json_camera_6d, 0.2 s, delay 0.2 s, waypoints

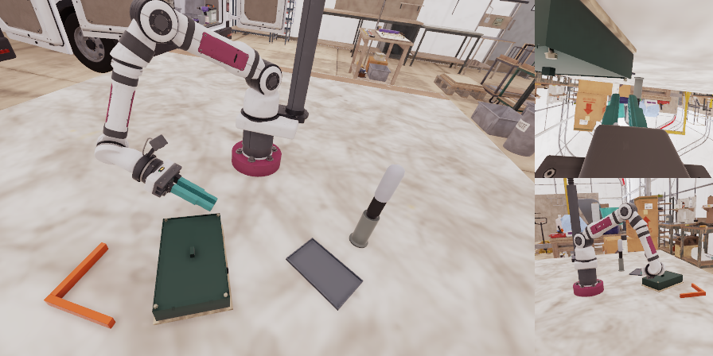R -133 57 571, 86 49 11, 23 -57 79, 12. Camera 1258, 10 -78 -62
{"arm": {"position": [-0.133, 0.057, 0.571], "rotation": [-0.450, 0.658, 0.604, 0.229, -0.568, 0.790], "gripper": 0.012}}

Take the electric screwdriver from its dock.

{"arm": {"position": [-0.122, 0.050, 0.566], "rotation": [-0.477, 0.664, 0.576, 0.164, -0.577, 0.800], "gripper": 0.052}}
